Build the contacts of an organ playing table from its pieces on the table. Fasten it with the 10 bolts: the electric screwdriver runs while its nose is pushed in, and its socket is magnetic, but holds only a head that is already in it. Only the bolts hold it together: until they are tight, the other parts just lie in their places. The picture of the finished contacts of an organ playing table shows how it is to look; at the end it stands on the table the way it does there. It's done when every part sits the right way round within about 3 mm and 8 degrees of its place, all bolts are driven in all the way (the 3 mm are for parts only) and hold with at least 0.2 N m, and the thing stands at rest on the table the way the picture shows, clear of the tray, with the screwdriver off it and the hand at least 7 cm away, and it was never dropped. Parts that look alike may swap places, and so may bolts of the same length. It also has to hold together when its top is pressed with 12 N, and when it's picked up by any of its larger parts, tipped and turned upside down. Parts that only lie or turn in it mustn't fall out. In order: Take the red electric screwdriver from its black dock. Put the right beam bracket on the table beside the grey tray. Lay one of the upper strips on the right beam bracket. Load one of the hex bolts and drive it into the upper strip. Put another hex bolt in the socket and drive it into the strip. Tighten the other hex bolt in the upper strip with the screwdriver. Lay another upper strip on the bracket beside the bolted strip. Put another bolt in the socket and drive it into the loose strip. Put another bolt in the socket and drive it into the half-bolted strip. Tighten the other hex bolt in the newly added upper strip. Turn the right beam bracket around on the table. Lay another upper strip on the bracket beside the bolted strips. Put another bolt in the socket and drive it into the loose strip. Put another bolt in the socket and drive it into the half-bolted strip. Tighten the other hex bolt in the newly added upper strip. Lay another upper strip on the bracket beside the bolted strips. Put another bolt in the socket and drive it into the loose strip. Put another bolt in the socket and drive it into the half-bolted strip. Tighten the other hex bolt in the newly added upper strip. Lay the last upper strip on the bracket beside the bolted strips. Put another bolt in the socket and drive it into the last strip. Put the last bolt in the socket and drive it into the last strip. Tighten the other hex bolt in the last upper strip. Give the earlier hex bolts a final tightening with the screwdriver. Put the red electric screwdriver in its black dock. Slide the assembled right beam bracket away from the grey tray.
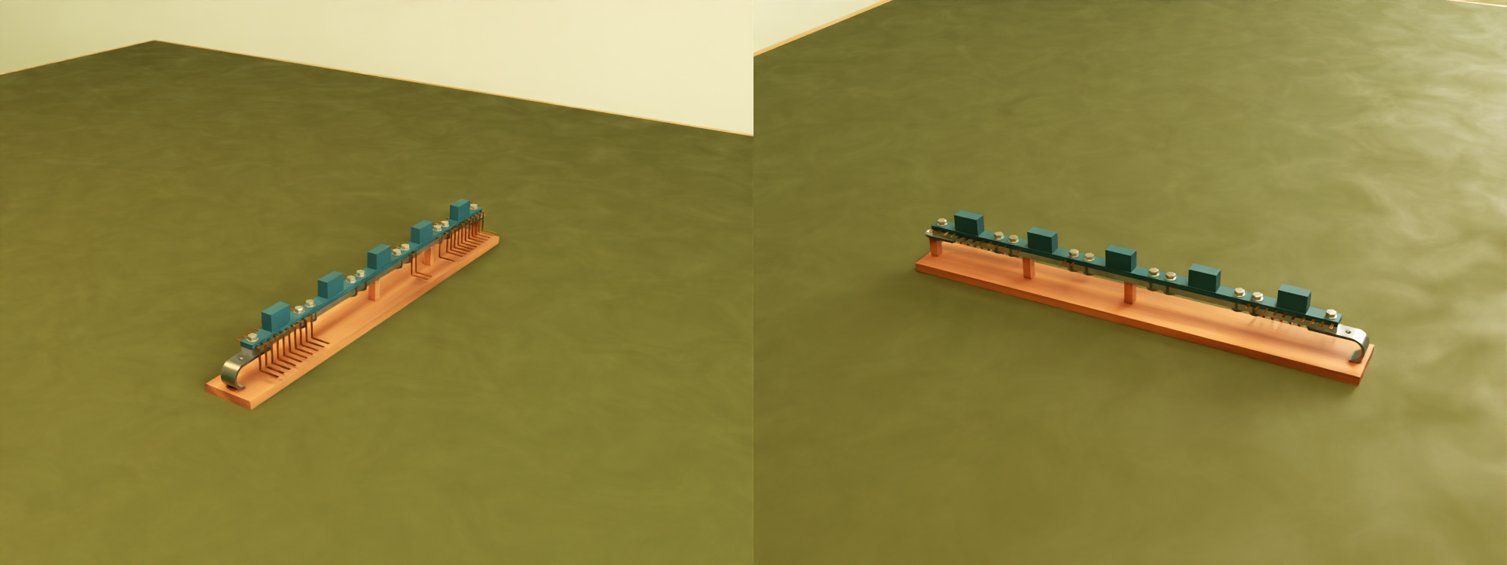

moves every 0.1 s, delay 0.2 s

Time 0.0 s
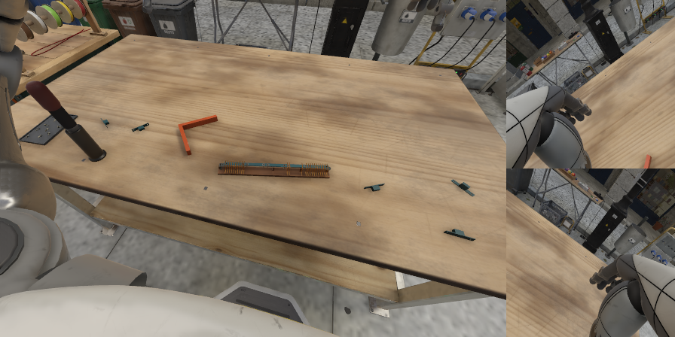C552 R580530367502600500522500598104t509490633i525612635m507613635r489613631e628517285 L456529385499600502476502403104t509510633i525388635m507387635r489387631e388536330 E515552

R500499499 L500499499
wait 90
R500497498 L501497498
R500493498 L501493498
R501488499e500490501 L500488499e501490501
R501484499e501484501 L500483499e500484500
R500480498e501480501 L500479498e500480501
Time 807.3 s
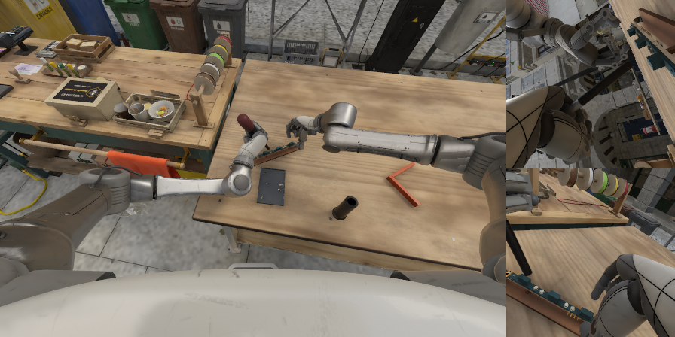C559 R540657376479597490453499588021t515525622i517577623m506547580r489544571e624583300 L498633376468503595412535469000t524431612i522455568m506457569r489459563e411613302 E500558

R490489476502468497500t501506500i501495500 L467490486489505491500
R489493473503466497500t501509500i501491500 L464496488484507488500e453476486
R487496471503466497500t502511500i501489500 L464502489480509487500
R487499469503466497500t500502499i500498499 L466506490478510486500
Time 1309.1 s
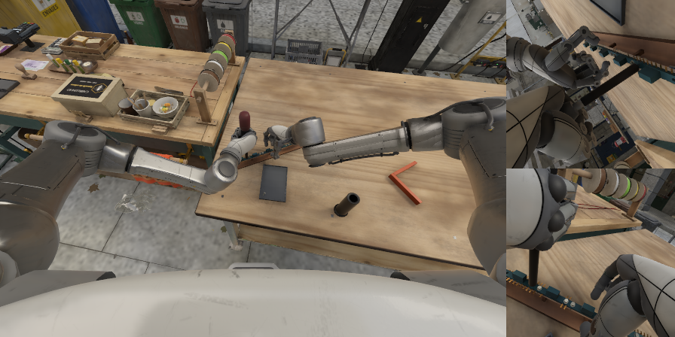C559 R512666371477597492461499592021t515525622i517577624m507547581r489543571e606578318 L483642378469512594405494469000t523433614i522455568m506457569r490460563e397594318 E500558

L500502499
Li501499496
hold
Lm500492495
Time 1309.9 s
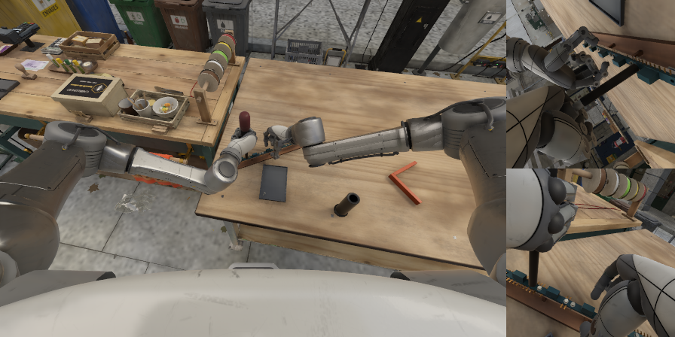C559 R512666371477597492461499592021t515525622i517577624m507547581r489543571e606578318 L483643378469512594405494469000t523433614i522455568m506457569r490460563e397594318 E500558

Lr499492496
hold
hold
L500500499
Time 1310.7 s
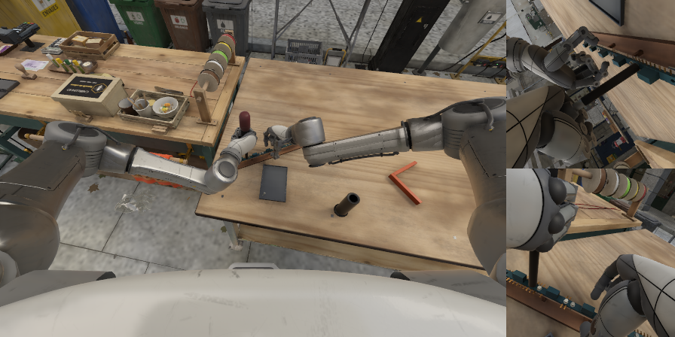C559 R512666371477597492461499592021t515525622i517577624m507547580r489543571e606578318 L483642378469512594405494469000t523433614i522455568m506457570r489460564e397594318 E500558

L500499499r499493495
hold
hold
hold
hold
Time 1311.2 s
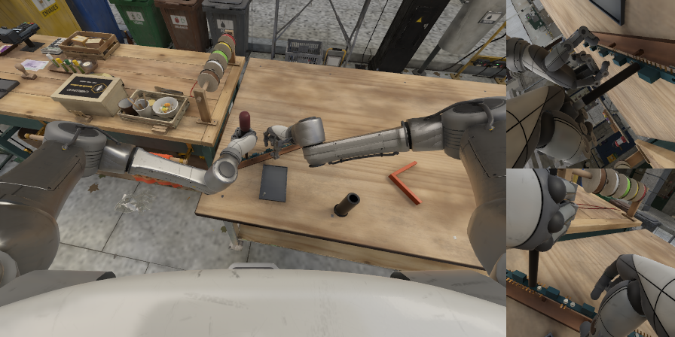C558 R511666369477597492461499592021t515525622i517577624m507547581r489543571e604579315 L482642376470511595405494470000t523433614i522455568m506457570r489460564e396594317 E500558

hold
Li500499497
hold
hold
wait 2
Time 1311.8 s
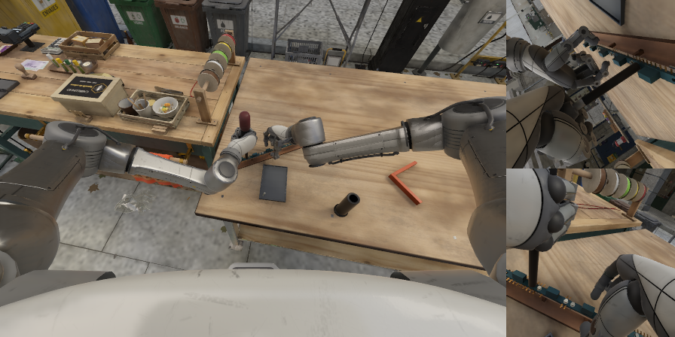C558 R511666369477597492461499592021t515525622i517577624m507547581r489543571e604579315 L482642376470511595405494470000t523433614i522455569m506457570r489460564e396594317 E500558

hold
hold
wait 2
Lm500493495
hold
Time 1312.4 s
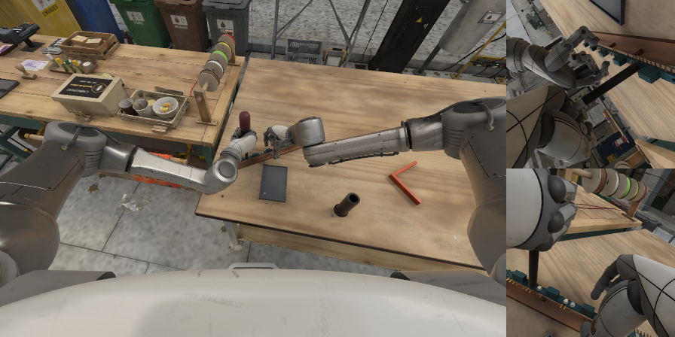C558 R511666369477597492461499592021t515525622i517577624m507547581r489543571e604579315 L482642376470511595405494470000t523433614i522455569m506457570r489460564e396594317 E500558

Lr500492495
hold
hold
hold
hold
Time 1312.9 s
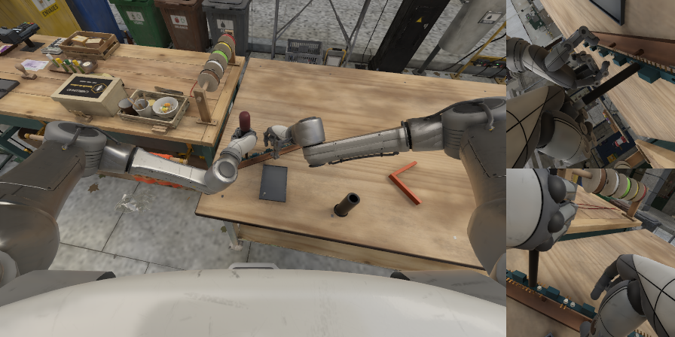C558 R511666369477597492461499592021t515525622i517577624m507547581r489543571e604579315 L482642376470511595405494470000t523433614i522455569m506457570r490460564e396594317 E500558

Lr499493494
hold
hold
hold
hold
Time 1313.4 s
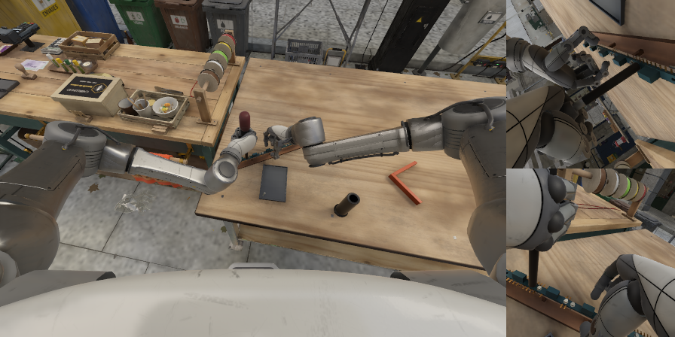C558 R511666369477597492461499592021t515525622i517577624m507547580r489543571e604579315 L482642376470511595405494470000t523433614i522455568m506457569r489460563e396594317 E500558

hold
Lr499492495
Li500499496
hold
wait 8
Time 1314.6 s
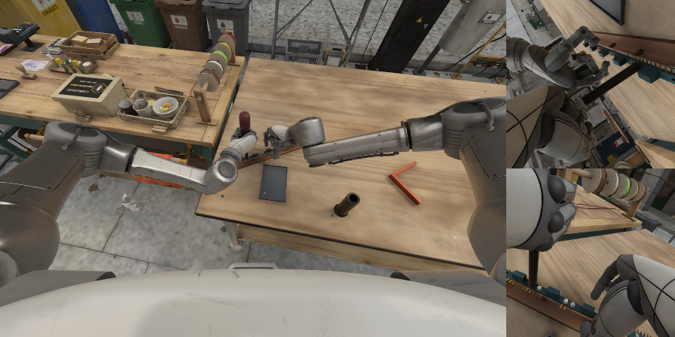C558 R511666369477597492461499592021t515525622i517577624m507547581r489543571e604579315 L482642376470511595405494470000t523433614i522455568m506457569r489460563e396594317 E500558

hold
Lr500492496
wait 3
L499500498500500499500
L496500497501500496500
L493501496503500493500
L491501495504500490500r499492495
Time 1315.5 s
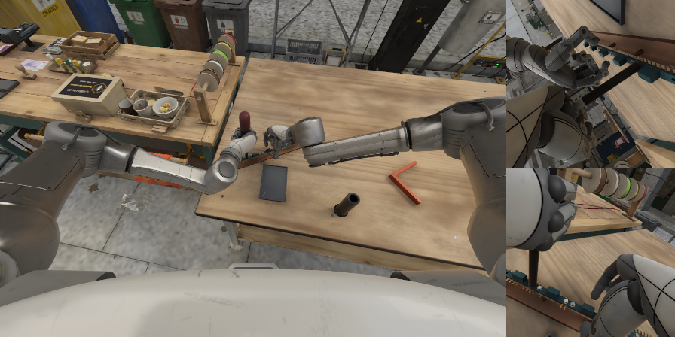C558 R511666369477597492461499592021t515525622i517577624m507547581r489543571e604579315 L482642376470511595405494470000t523433614i522455568m506457569r490460564e395594317 E500558

L489501494505500488500i500499497
L489502494506500488500e493508490
L489502494506500488500
L489503494506500488500
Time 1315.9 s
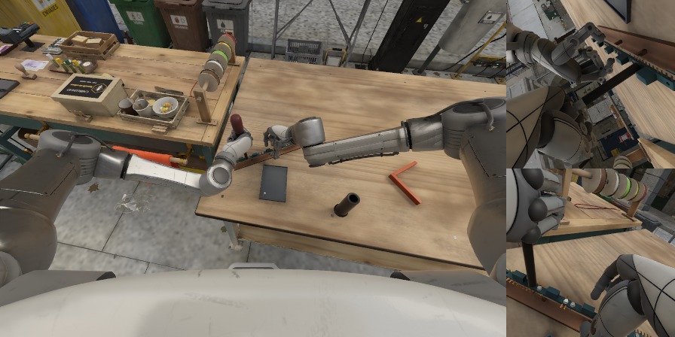C558 R511666369477597492461499592021t515525622i517577624m507547581r489543571e604579315 L478643375471511595405509470000t523433614i522455568m506457569r490460564e391598313 E500558

L489504494506500488500
L490504495505500489500
L492503496504500491500r499493495
L495502497503500494500
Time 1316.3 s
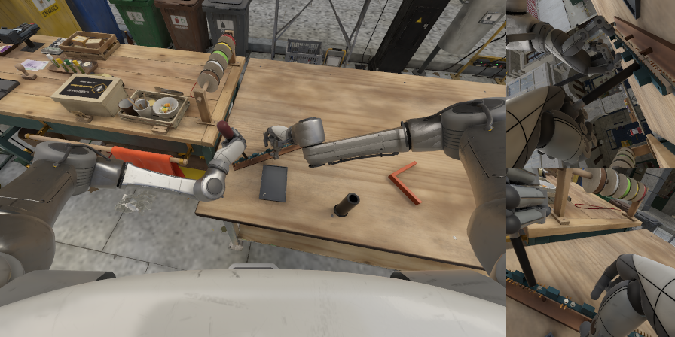C558 R510666369477597492461499592021t515525622i517577624m507547581r489543571e604579315 L474644373472508596409529471000t523433614i522455569m506457569r490460564e389602308 E500558

L497500498502500497500
L498498498501500499500
L499495499i500499496e501496503
L499493499
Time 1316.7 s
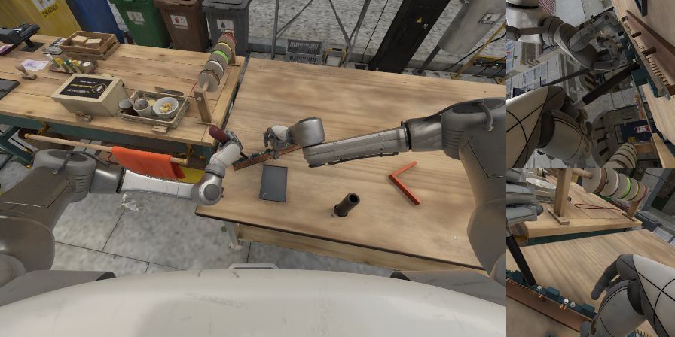C558 R511666369477597492461499592021t515525622i517577624m507547581r489543571e604579315 L471645372473507596412540473000t523433614i522455569m506457569r489460563e388604305 E500558

L499493499
L499495498
L499496498
L500497499
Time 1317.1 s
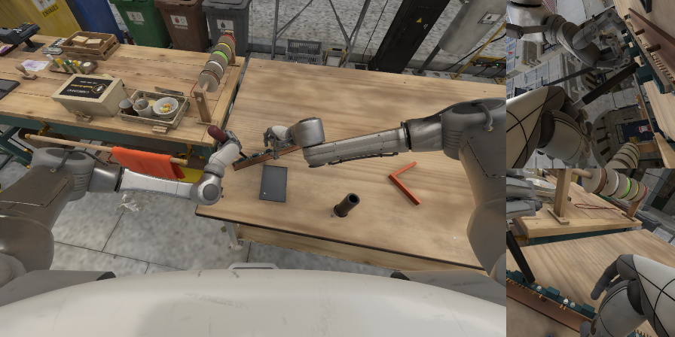C558 R511667369477597492461499592021t515525622i517577624m507547581r489543571e604579315 L471644372473506596412540473000t523433614i522455568m506457569r489460563e387603306 E500558

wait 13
Lr498492495
hold
Li501499497
Lr499492495
hold
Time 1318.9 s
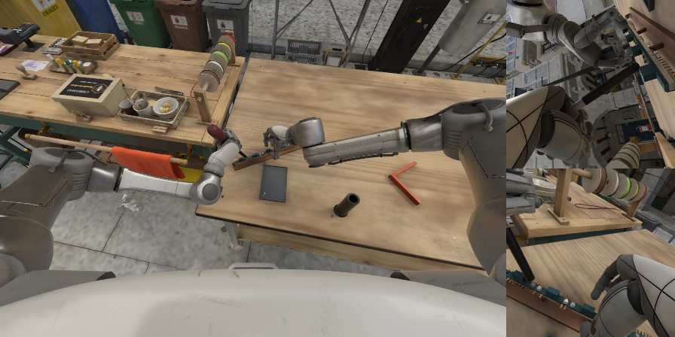C558 R511667369477597492461499592021t515525622i517577624m507547581r489543571e604579315 L471643372473506596412540473000t523433614i523455568m506457569r489460563e387603306 E500558

hold
hold
Lr500492495
hold
Li500499496
hold
hold
hold
Lm500493494
Li499499497
hold
hold
hold
hold
hold
Li500499497m500492495r499492495
hold
hold
Li501499497
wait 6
R500497499 L499495498
R500493499 L499489497
R499488496 L497482495498500499500
R499482491500499499500 L493475491497501498500i500500496e486484501
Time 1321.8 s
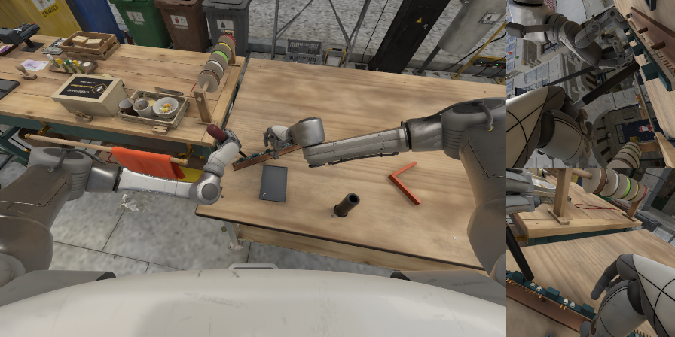C558 R511666369477597492461499592021t515525622i517577624m507547581r489543571e604579315 L471642372473506596412540473000t523433614i523455568m506457569r490460563e386602306 E500558

R499480482501499497500 L488475490493503495500
R498482469502498494500t500501500e504487501 L484480491488506491500
R496488459503498493500t501504500i500496500 L482490493483508487500r498492495
R497496453503498493500t501508500i500493500e501501499 L482500496478510485500i499499497
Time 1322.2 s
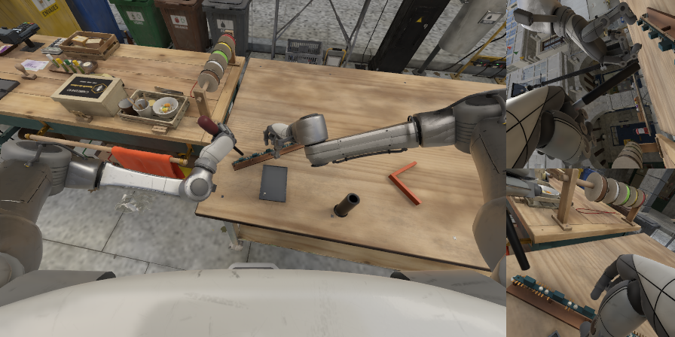C559 R510659364480598493460499592021t515525622i517577624m507547581r489543571e606574315 L467633368477515596414542473000t523433614i522455568m506457569r489460563e380596305 E500558

R497503449503497493500t502510500i501490500 L485508498475512485500
R497506450503497492500t500501500i500498500 L488513499474512485500e477468490
R497510453502497492500t501504499i501496499m500500498r500500499 L492518498473512486500
R498515457502497493500t500507498i501493498m500500496r500500497e490520500 L495520498472512487500r500492495
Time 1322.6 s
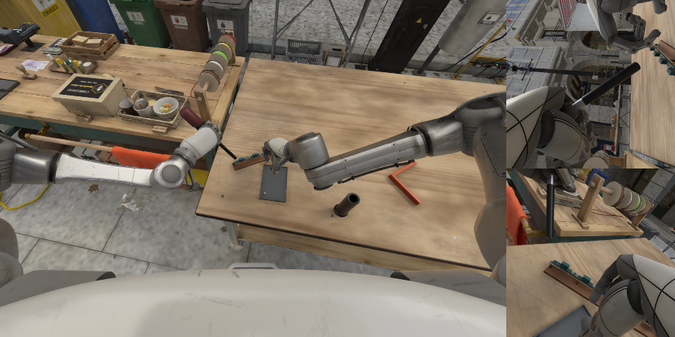C559 R511657346491600497456498590009t517533622i518569624m507547580r489543571e610574317 L463635368497549587419551469000t523433614i522455568m506457569r489460564e368582301 E500558

R499515467502498495500t501508498i501492498 L498520497474511489500
R499512479501499497500t500506499m500500497r500500497 L500520496477510492500i500499497e498498498
R500508487501499498500t500504499i501496499m500500497r500500497 L501519495479509494500e502501501
R501504493t500503500m500500497r500500497 L501516497483507496500i501499497
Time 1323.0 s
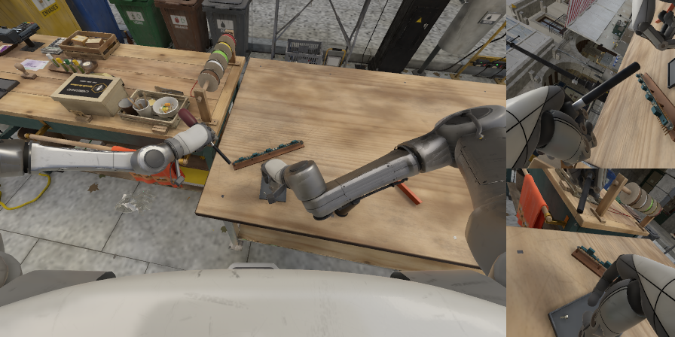C558 R515659329499600501453499589000t518539621i519563622m507547577r489543569e611579314 L467641364521576562423552463000t523433614i522455568m506457569r489460564e367570296 E500558

Rt500503500i501497500m500500497r500500497 L500513499488504498500
Rt499496502i499504502m499501504r500500505 L501506500493502499500
Rm499502504
R500499499m500500503
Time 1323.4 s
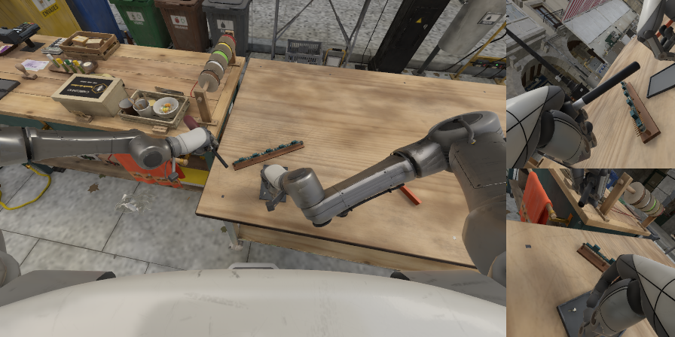C558 R515661327501600501453499588000t518542621i520559622m507547573r489543565e610582314 L467649362531585543423549459000t523433614i522455568m506457569r489460564e368568298 E500558

Rm500500502
Rm500500502 L500498499500500501500
Rm500500502
Rm500500502 L501498499
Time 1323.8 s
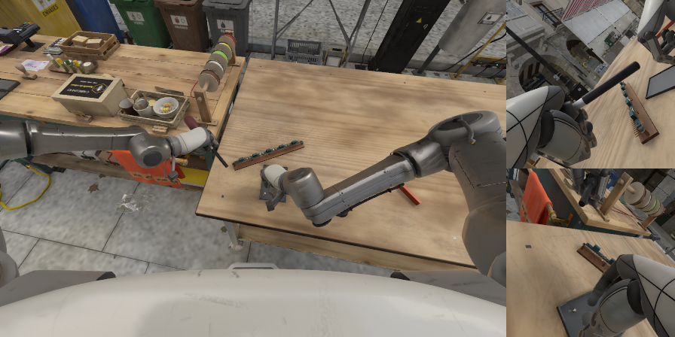C558 R515661327501600501453499588002t518537622i519564623m507548578r489543571e610582314 L467649362531586541423548458000t523433614i522455568m506457569r489460564e369566301 E500558

L501498499501500501500
hold
Rm500500501 L501498498
hold
hold
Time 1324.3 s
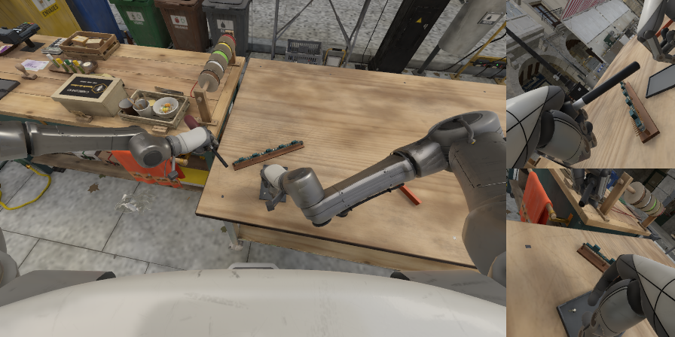C558 R515661327501600501453499588002t517537622i519564623m507547580r489543571e610582314 L467648362531586542423548459000t523433614i522455568m506457569r489460564e369566300 E500558

Li500499496
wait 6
Li499499497
hold
hold
hold
hold
Li500500497
hold
Li501500497
Lr499493494
hold
hold
hold
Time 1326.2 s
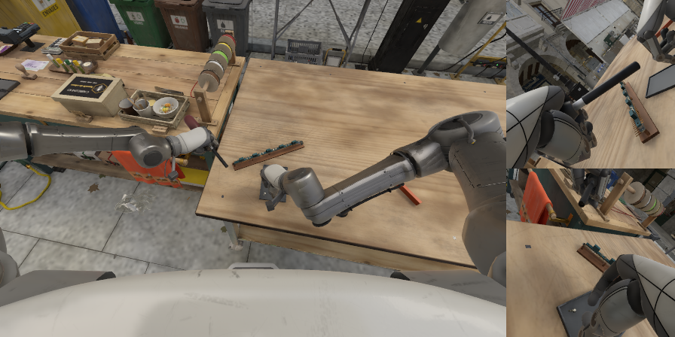C558 R515661327501600501453499588002t517537622i519564623m507547580r489543571e610582314 L467649362531586542423548459000t523433614i522455568m506457569r489460564e369566300 E500558

hold
hold
Li500499497
hold
Lr500492495
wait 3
Lr499492495
hold
R500501499500501500500
R499503499
R497506499500503500500
R495509498500504500500
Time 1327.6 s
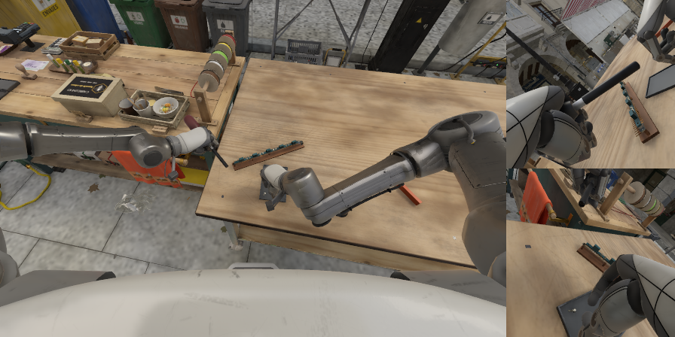C558 R515661327501600501453499588002t517537622i519564623m507547580r489543571e610582314 L467648362531586542423548459000t523433614i522455568m506457569r490460563e369566300 E500558

R494510498500504500500 Li499499497
R494510498500504499500e488510502
R496509499500504499500
R498507499
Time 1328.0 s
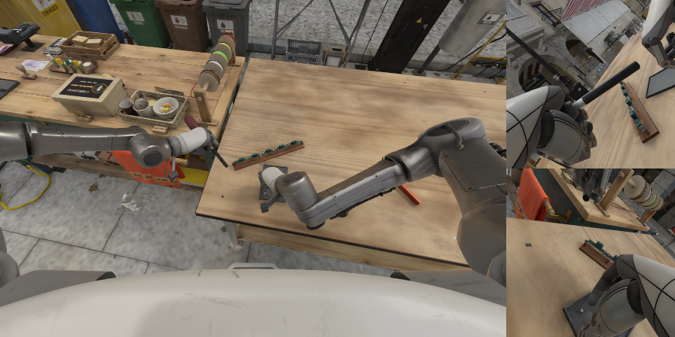C558 R512665326501600501458500591002t517537622i519564623m507547580r489543571e607587313 L467649362531586542423548459000t523433614i522455568m506457569r490460563e369566300 E500558

R500505499
R500504498 Lr499492495
R500503498 Li501499497
hold
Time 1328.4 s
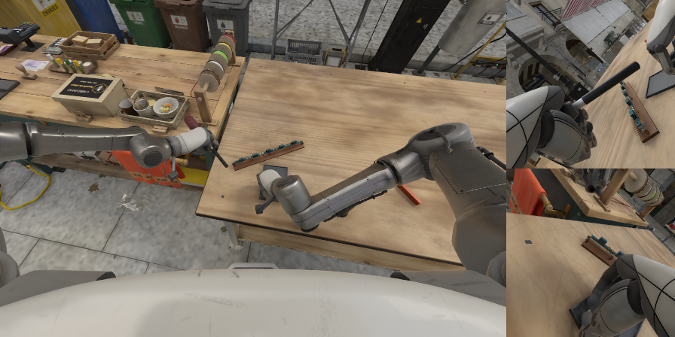C558 R511669326502600500461500592002t517537622i519564623m507547580r489543571e604590313 L467649362531586542423548459000t523433614i522455568m506457569r490460563e369566300 E500558

R501502499
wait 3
Rt500499501
hold
hold
R501501499t500503501i500496500
hold
Rt500504500i500496500
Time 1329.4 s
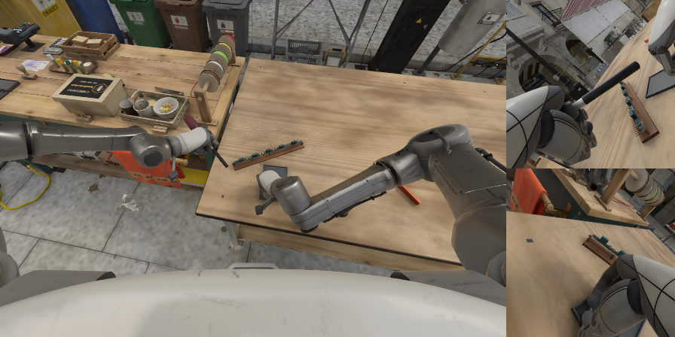C558 R511669326502600500461500592002t518538622i519564623m507547580r489543571e604590313 L467649362531586542423548459000t523433614i522455568m506457569r489460564e369566300 E500558

R500500499t501505500i501495500 Li500499496
Rt501505500
Ri501495500
Rt500501499i500498499
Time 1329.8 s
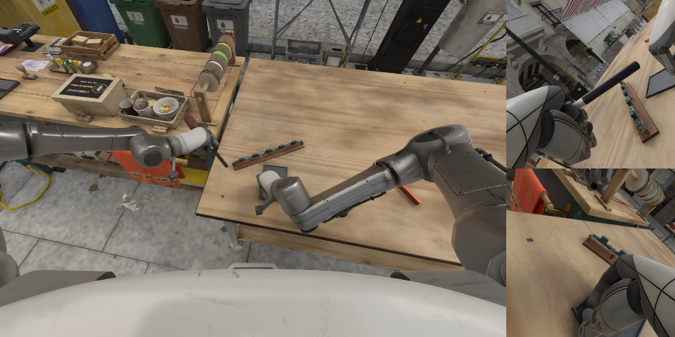C558 R511670326502600500461500592000t518543622i519559624m507547580r489543571e604591313 L467649362531586542423548459000t523433614i522455568m506457569r489460564e369566300 E500558

Rt500505498i500495498m500500498r500500498
Rt501507497i501493496m500500496r500500497
R501497500t501507498r500500497
R500495500i501494497m500500497r500500497
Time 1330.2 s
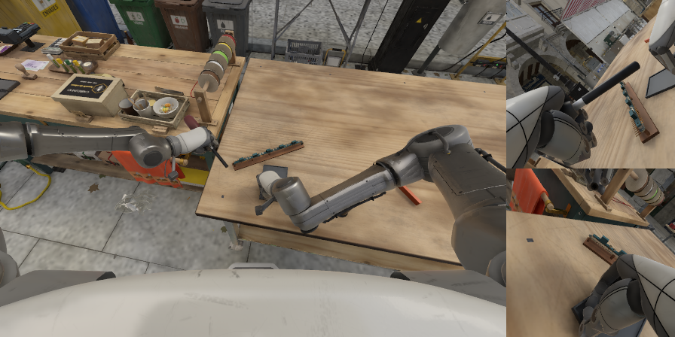C558 R511670326502600500461500592000t519544622i519557624m507547579r489543570e604591313 L467649362531586542423548459000t523433614i522455568m506457569r489460564e369566300 E500558

R500495499t501507497m500500497r500500497
R500494499t501507497m500500497r500500497
R501492499t501507497m500500497r500501497e500494504 Li499499497
R501493499t501507497m500500497r500501497
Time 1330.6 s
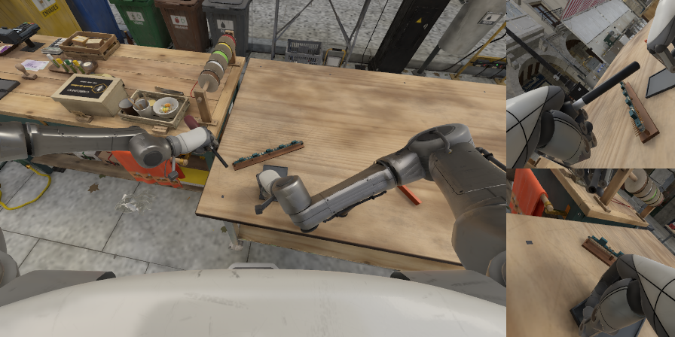C558 R511668326502600500461500592000t519545622i520556623m507548575r489543566e604590313 L467649362531586542423548459000t523433614i522455568m506457569r489460564e369566300 E500558

R501495499t501507497m500500497r500501497
Rt501507497m500500497r500501497
Rt501507497m500500497
Rt501507497m500501497r500501498 Li500499497
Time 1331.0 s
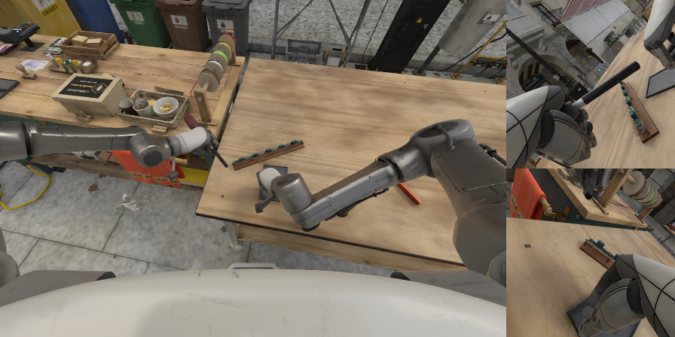C558 R511665326502600501461500592000t519545622i520556623m507548571r489544563e604588314 L467648362531586542423548459000t523433614i522455568m506457569r489460564e369566300 E500558

Rt501507497r500502499
Rt501507497 Li501500497
Rt501507497
Rt501507497
Rt501507497
Rt501507497 Lr498493494
Rt501507497
Rt501507497
Rt501507497
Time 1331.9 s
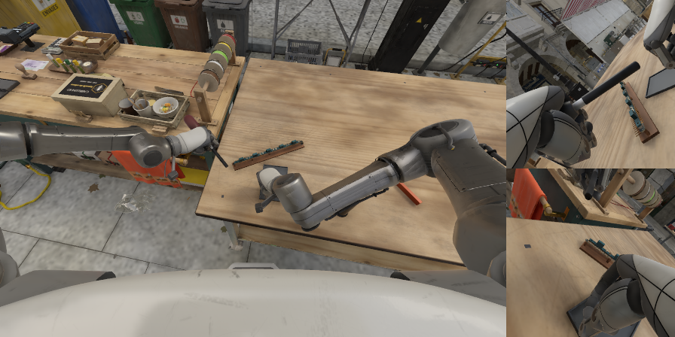C558 R511665326502600500461500592000t519545622i520556623m507549568r489547560e604588314 L467648362531586542423548459000t523433614i522455568m506457569r489460564e369566300 E500558

Rt501507497 Lr500492495
Rt501507497
R501498499500499500500t501507497i501495498 Li500499497
R502494499500495500500t501507497
R503490499500489501500t501507497
R504487500500481501500t501507497e514471505
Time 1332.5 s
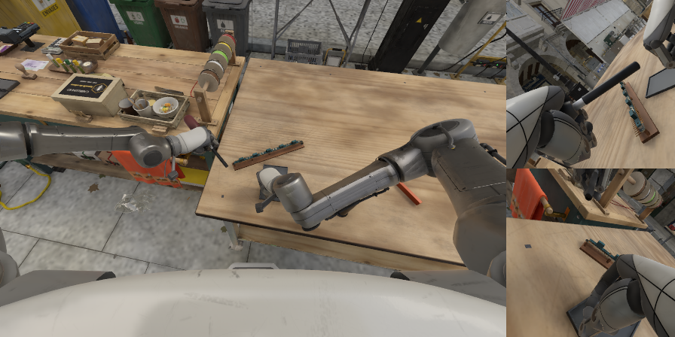C558 R511665326502600500459500591000t519545622i520557623m507549568r489547560e604588314 L467648362531586542423548459000t523433614i522455568m506457569r489460563e369566300 E500558

R505486500500474500500t501507497
R507486500500469500500t501507497
R508488500500467501500t501507497e513457505
R508489501500467501500t501507497
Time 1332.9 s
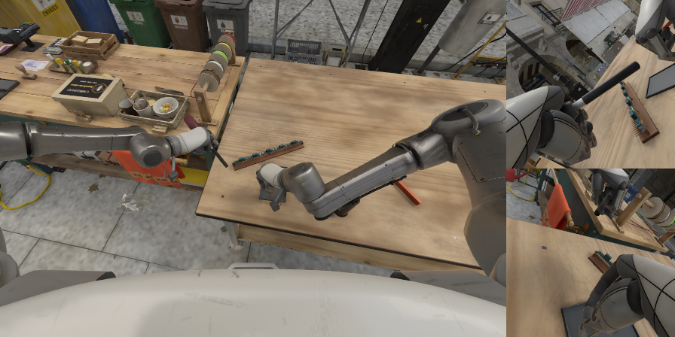C558 R513660326502600501433500574000t519545623i520557624m507549568r489547560e609577316 L467648362531586542423548459000t523433614i522455568m506457569r489460563e369566300 E500558

R507490501499467500500t501507497 L502498499
R507491501499467500500t501507497 L507500500
R507491502499467500500t501507497 L514502501
R508491502499467500500t501507497 L524503503
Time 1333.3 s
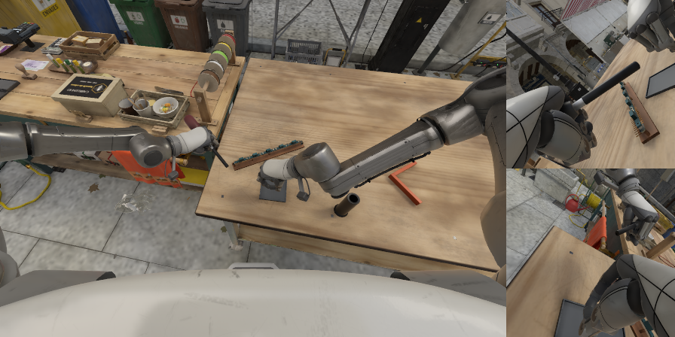C559 R511660328501600503406500533000t519545623i520557624m507549568r489547560e608563320 L463652364530586542423548459000t523433614i522455568m506457569r489460563e364570301 E500558

R507492503499467500500t501507497 L532504504i499499497
R506493503499467500500t501507497 L536506503e522527511
R506493504499467499500 L537508503501499501500
R505494505499468499500 L538508502
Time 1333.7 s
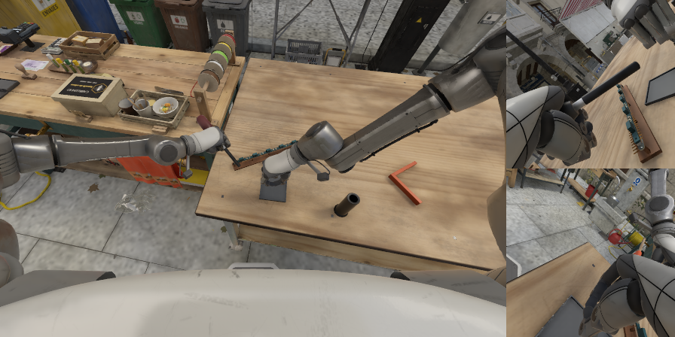C558 R512657327499600503401499485000t519545623i520557624m507549568r489547560e600547323 L473655364531586541422548459000t523433614i522455568m506457569r489460563e367582301 E500558

R502495507499471499500e464486513 L537508499
R499495508499477499500 L533506495i500499497
R497496507499485499500e480500507 L527504492e524502517
R497498505500493499500 L518503491i501499497
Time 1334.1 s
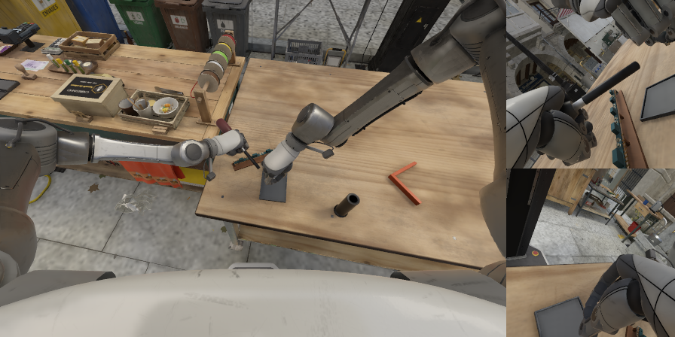C559 R513655330498600502418500443000t519545623i520557624m507549568r489547560e586537329 L489660364530586541422547459000t523433614i522455568m506457569r489460563e379585311 E500558

R498499502 L511501493
L506500494
hold
L501498498
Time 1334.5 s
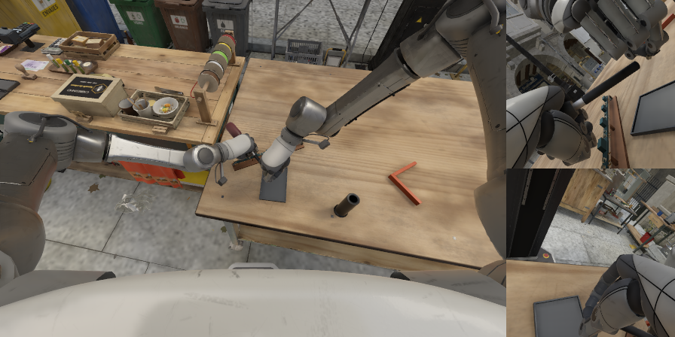C559 R512654332499600501424500436000t519545623i520557624m507549568r489547560e580537330 L496662361530586542422547459000t523433614i522455568m506457569r489460563e386586315 E500558

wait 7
Rt501507496
hold
hold
hold
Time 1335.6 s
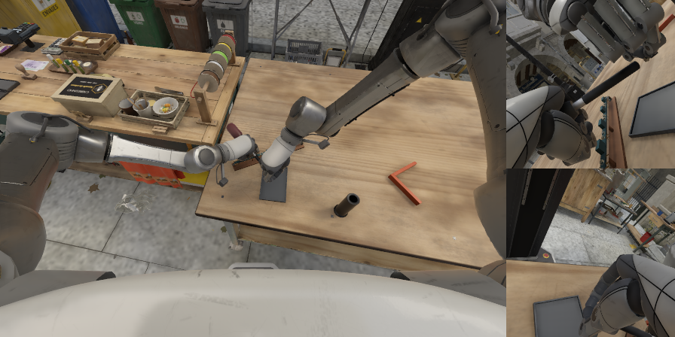C558 R512654332499600501423500436000t519545623i520557624m507549568r489547560e580537330 L496662361530586542422548459000t523433614i522455568m506457569r489460563e386586315 E500558

hold
hold
Li500499497
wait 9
Li499499496
R499498501500505502500
R498497503500511504500
R498497503499514504500 Lr500492495
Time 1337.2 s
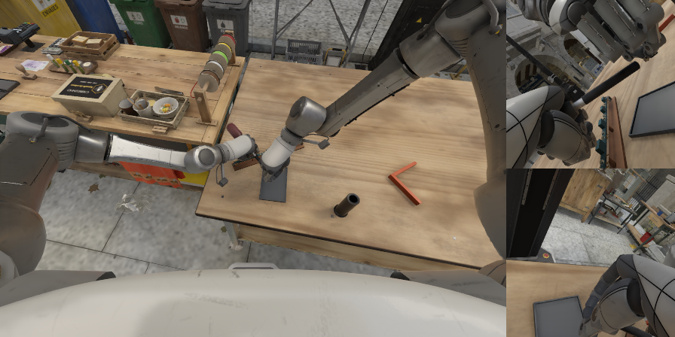C558 R512654332499600501423500436000t519545623i520556624m507549568r489547560e580537330 L496662361530586542422548459000t523433614i522455568m506457569r489460563e386586315 E500558

R498498502497513502500 Li500499497
R498498502497509501500
R498498502
R498499501i500496498
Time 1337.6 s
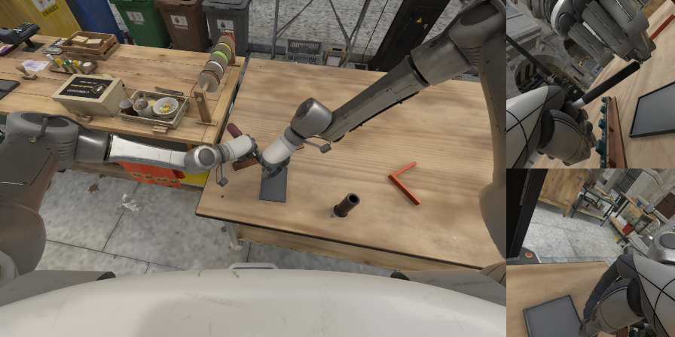C558 R511653334495600500413495451000t519545622i520556624m507549568r489547560e587540328 L496662361530586542422547459000t523433614i522455568m506457569r490460563e386586315 E500558

R498499500 Li501499497r499492495
Ri501496498
R499498499 Lm501493495
hold
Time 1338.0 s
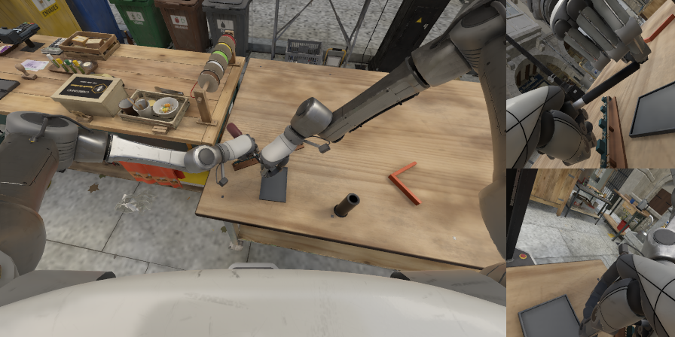C559 R510653334494600499412494453000t519545622i519557624m507549568r489547560e587540328 L496662361530586542422548459000t523433614i522455568m506457569r490460563e386586315 E500558

R499499499
R499499499501499500500
R499498498501498500500
R499498498502494500500
